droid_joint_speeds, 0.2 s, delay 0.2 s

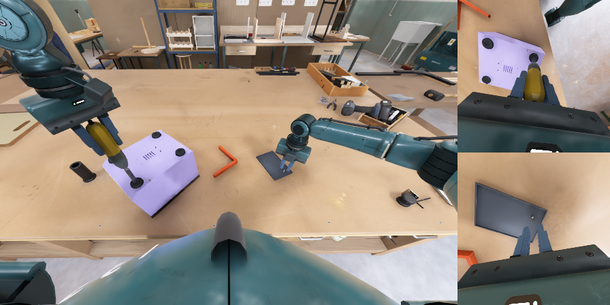R joints 75 42 -92 84 80 -77 -106, 510 -237 48, 0 0 -100, -51 -86 0, 16. L joints 109 65 -85 121 109 -105 -66, 356 268 317, 0 1 -100, -83 56 1, 29. Torso joints 378. Base. Head 0 46. Camera 110 0 547, 69 0 -72, 0 -100 0

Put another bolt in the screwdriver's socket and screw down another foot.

[0.00, -0.01, 0.00, -0.01, 0.00, 0.00, 0.00, 0.85, -0.04, 0.01, -0.02, 0.01, -0.04, 0.04, -0.01, 1.00, 0.000, 0.000, 0.000, 0.00, 0.00, 0.00]
